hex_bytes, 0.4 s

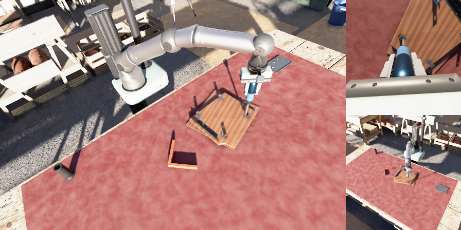R 253 627 596, 0 100 -1, -100 0 8, 32. Base. Camera 808, -11 77 62, 99 15 0

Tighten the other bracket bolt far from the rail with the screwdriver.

7F67EE824800800800FCD800800800
